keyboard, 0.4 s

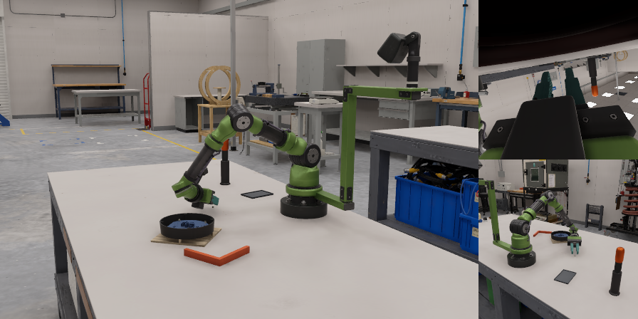R -103 483 1857, 41 41 81, -89 0 45, 24. Camera 513, 0 17 98, 100 0 0

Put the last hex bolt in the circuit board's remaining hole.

> f2 x12
